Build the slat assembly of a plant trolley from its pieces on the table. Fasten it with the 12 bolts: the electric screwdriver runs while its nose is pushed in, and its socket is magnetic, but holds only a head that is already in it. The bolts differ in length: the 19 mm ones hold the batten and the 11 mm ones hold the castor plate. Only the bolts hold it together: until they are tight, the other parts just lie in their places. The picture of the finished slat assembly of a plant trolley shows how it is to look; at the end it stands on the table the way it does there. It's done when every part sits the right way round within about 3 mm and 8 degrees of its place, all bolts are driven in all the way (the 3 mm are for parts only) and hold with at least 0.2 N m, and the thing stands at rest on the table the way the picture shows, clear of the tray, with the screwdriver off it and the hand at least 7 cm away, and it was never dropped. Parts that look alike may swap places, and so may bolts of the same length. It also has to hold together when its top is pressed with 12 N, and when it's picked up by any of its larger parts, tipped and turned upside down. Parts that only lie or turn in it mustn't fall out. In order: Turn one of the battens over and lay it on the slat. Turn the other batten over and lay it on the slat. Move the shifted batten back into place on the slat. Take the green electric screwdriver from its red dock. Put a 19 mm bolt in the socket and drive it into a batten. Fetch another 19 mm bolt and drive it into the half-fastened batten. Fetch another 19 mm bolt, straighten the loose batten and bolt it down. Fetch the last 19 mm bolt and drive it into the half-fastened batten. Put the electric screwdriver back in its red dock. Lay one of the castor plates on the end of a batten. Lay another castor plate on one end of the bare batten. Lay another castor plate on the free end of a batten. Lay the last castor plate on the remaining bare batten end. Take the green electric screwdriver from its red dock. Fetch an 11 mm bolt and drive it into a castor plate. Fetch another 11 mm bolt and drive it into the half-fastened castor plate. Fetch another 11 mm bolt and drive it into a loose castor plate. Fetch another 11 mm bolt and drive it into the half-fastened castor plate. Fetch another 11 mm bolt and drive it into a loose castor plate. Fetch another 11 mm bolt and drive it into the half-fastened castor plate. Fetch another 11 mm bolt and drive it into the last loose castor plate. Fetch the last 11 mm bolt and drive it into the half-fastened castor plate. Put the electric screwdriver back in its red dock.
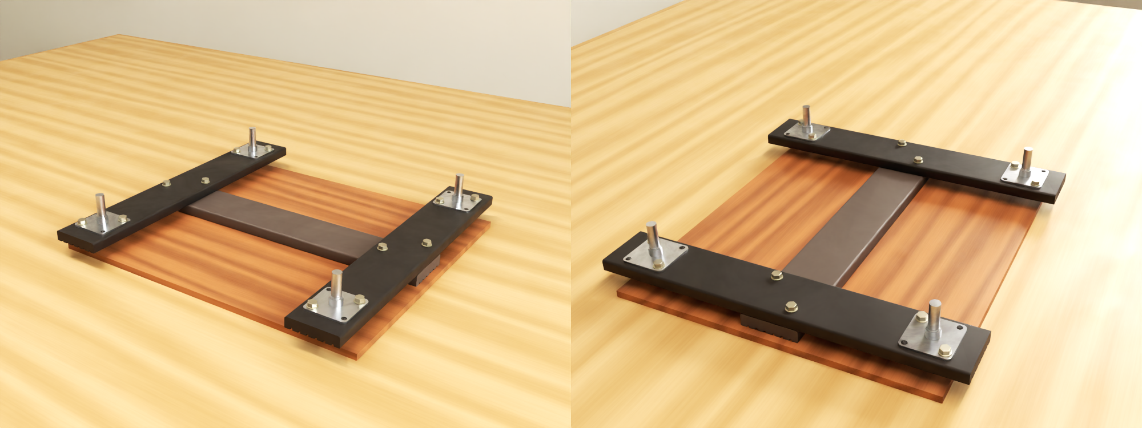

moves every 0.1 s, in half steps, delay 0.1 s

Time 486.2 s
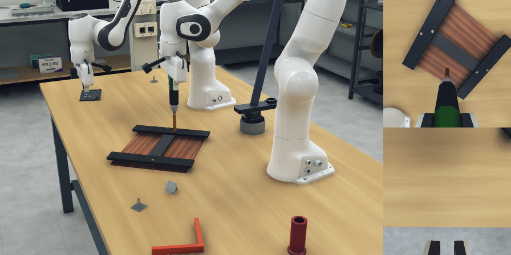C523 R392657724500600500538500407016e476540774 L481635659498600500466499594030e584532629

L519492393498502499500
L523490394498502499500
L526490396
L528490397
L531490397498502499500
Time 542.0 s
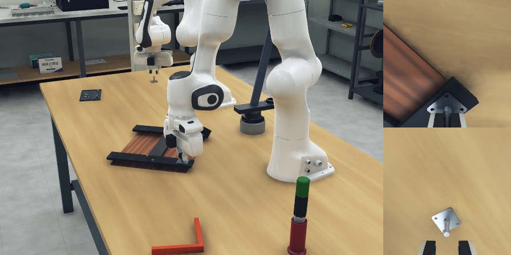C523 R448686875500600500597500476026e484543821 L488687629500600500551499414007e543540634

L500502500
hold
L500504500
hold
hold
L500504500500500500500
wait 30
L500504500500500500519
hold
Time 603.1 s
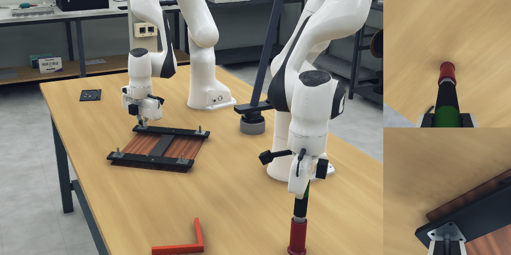C523 R448687704500600499571500429011e468545768 L562654514497600500538501593030e602538604

R500500500
hold
R500494500 L500494500
R500484500 L500484500
R498470503500502500500 L501464498
R494456508500504500500 L501442498
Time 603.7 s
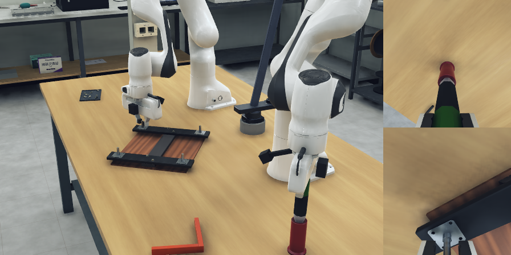C523 R448686704500600499571500429026e469544769 L562653514497600500538501593030e603538605

R482460529500512500500 L501428498
R465482561500526500500 L500424500
R451498583501536498500 L500426500
R450500589501538498500 L500428500e532514527
R449498591500538500500 L500438500
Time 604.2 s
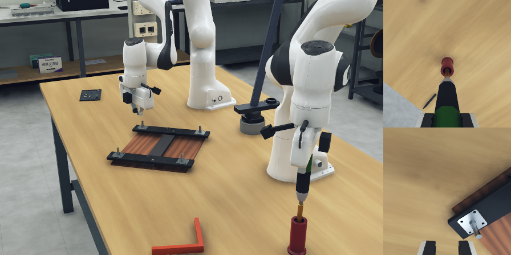C523 R441679716500600499557499418026e478538775 L562636514497600500538501593030e612540614

R447498593502538501500 L498456499
R446500591502538501500 L498474499
R447500590502540501500
R447500590500540500483
R447498590501538498500
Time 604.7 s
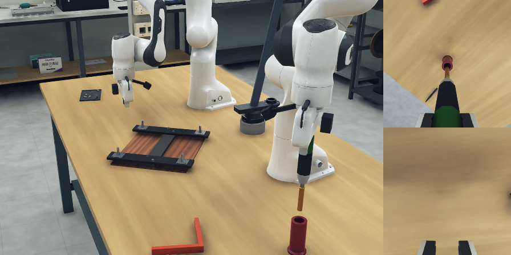C523 R427679741499600499524499403026e480537781 L562626514497600500538501593030e616542617

R447498590503538500500
R447498590502538501500
R449500591502538501500
R447500590502538501500
R448500588500540500500
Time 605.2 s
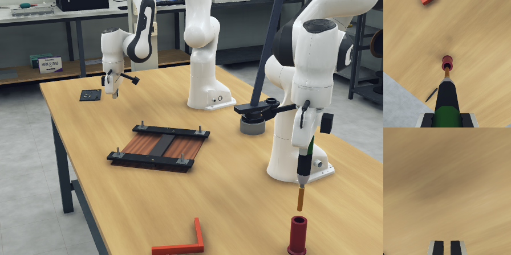C523 R413679766499600499488499401008e478538788 L562626514497600500538501593030e616542617

R447500590500540500500
R449500591502538501500e479512537
R449498591502538501500
R447498590500538500500
R447500590500538500500
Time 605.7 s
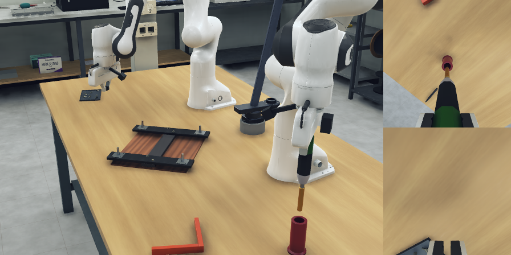C523 R399679790499600500452499412008e472541797 L562626514497600500538501593030e616542617

R447500590502538501500
R447500590502538501500
R453506582500534500500
R464520565500526500500
R478536538502516501500
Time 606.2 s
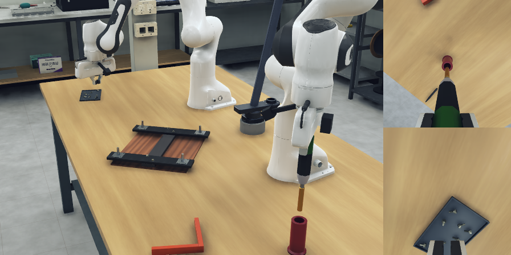C523 R385679814500600500425500434008e465546805 L562626514497600500538501593030e616542617

R491552516502508501500
R497552500
R500540497
R500520497e489512509
hold
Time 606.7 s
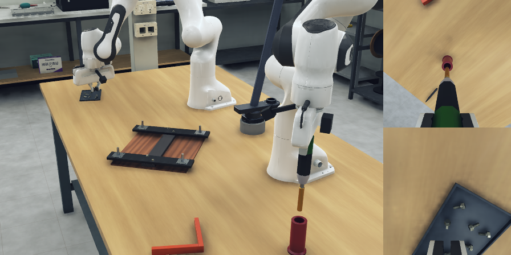C523 R382690820500600500420500440008e457554809 L562626514497600500538501593030e616542617

hold
R501502498
hold
hold
hold
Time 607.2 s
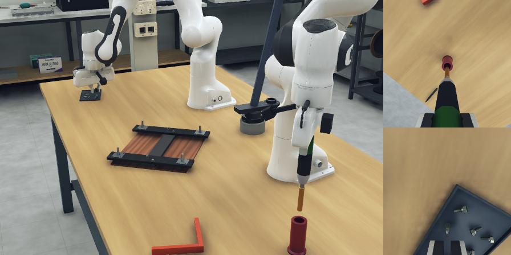C523 R382691820500600500420500440008e457555810 L562626514497600500538501593030e616542617

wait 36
R500502500
R500512500500504500500
R500522500500510500500
R500520500500508500500e486510492
R499508502
hold
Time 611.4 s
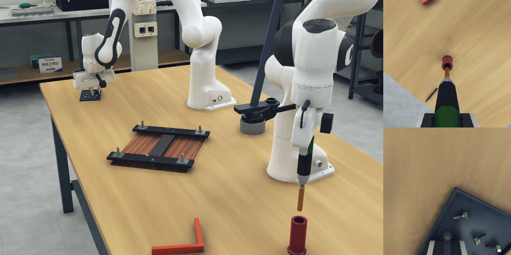C523 R382695820500600500417500444008e454557809 L562626514497600500538501593030e616542617

R502500501500502500500
hold
hold
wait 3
R500502500
hold
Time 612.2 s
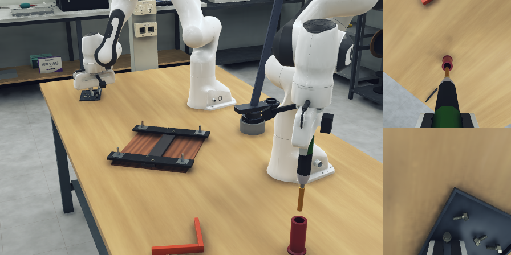C523 R382695820499600500417499445008e454557809 L562626514497600500538501593030e616542617

R500504500
hold
R500502500
hold
R500502500
R500502500500500500497
hold
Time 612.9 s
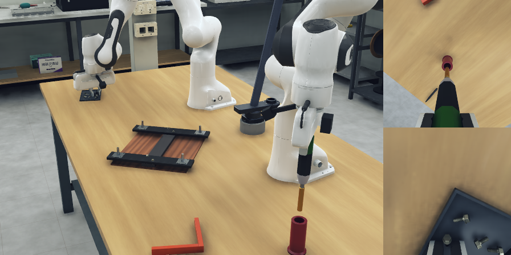C523 R382696820499600500417499445008e454557809 L562626514497600500538501593030e616542617

hold
R500502500500500500497
hold
hold
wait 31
R500498500 L498498503
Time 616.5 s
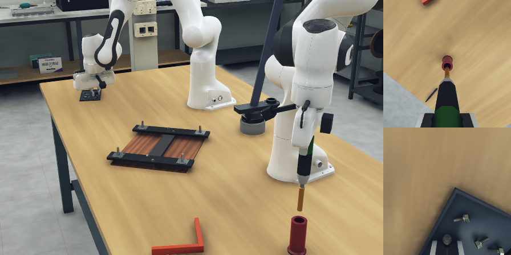C523 R382696820499600500417500445003e454557809 L562626514497600500538501593030e616542617

R501488498 L489496509
R500470500 L477494518
R500446500 L461494534500498500500
R503430495 L444492549500496500500
R507420480494500501500 L429490560501496498500
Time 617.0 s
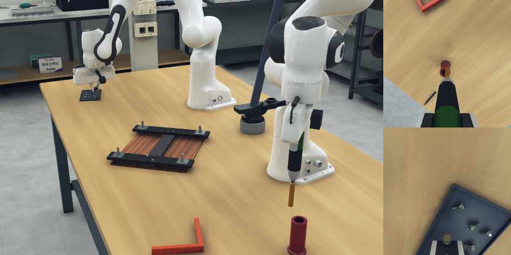C523 R382687820499600500417499445003e457553808 L556625520497600500536501593030e616542619

R514424459484502501500 L421488567501496498500
R523434436476504503500 L417488569502496501500
R532446415471506504500 L419486567502496501500
R535452408466506503500 L420486569503496500500
R537452406466504503500 L419488570503496500500e499498492
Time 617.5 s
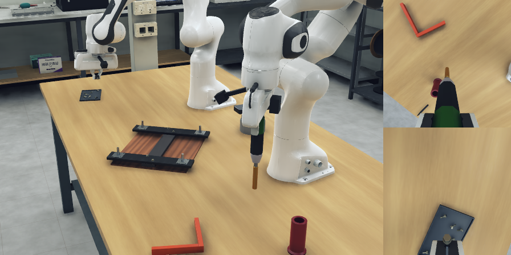C523 R388670804495598482415486449003e473541802 L534622538498600500532501595030e616542622

R538452404466504503500 L419488570502496501500
R536452403466504500500 L420488569502496501500
R538456404464504499500 L422486570500496500500
R539458403463504496500 L422486573500496500500
R540464401463502494500 L422486573502494501500
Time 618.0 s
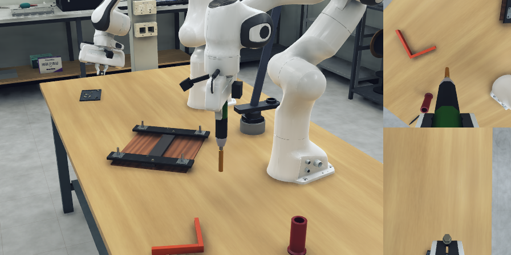C523 R398658779491588453413470460003e487535790 L513619557499600500527500596030e613540620

R538470400462500491500 L424488574502494501500
R541478399462500488500 L424488576502494501500
R542482398462498485500 L428488579502494501500
R542488398461496482500 L429486580502494501500
R542494398462496478500 L431486584501492498500
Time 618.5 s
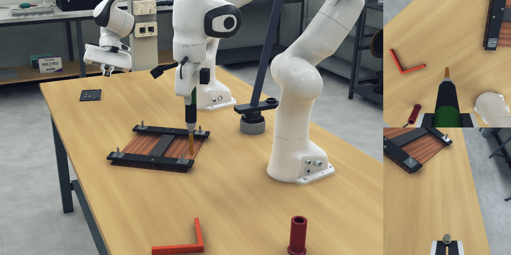C523 R409651752499568427410467472003e494533782 L494616577499600501521500598030e605537618

R543502396464494475500 L433486585501492498500
R544508399465490473500 L436486585502492501500
R544512399465488470500 L439484584502490501500
R543516401464488468500e409532543 L439484587500490500500
R544520399467486467500 L441486588500490500500
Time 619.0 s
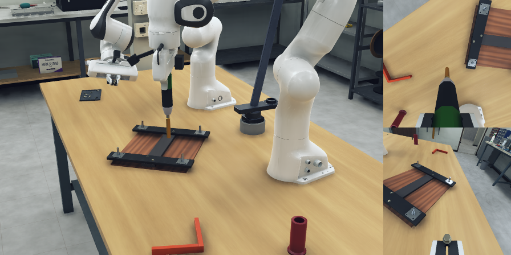C523 R421653724518540410405482473003e483536786 L476613600500600501512499599030e593533618

R542518405469486468500 L444488590502490501500
R540516415473486472500 L446488591502488501500
R531512431479488478500 L447486593500488500500
R521510453486492485500 L450486592500488500500
R511506474491496491500 L453486592502488501500
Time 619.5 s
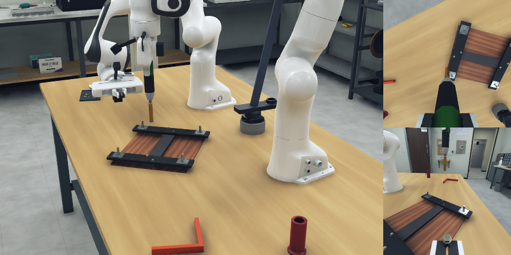C523 R431657702536511407407498464003e459549794 L462610625500600500501500600030e580532620

R505502489496498495500 L456488594502488501500
R502502497 L459488596500486500500
L459488596500486500500
L459486596502486501500
L463486598502486501500
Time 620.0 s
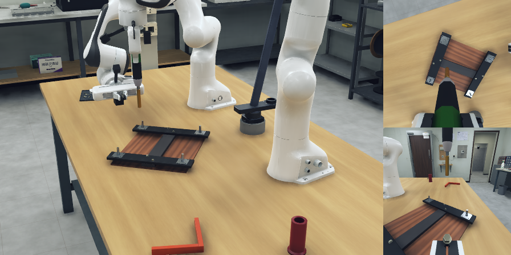C523 R432658700537507407407500463003e455552794 L450607651500600500487500599030e567532624

L463486598500486500500
L462488600500486500500
L460490599500486500500
L460490599502488501500
L462490596502488501500
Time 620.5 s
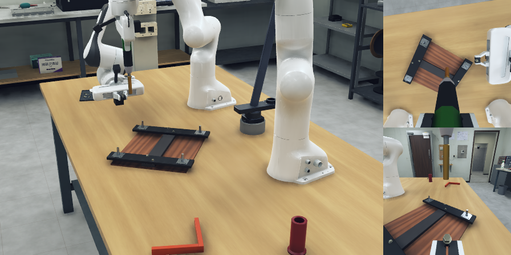C523 R432658700537507408407500463003e455552794 L440604678501600500473500596030e551536630

L462490596502486501500
L466498584500488500500
L476518562500492500500
L488530535
L494530515502498501500
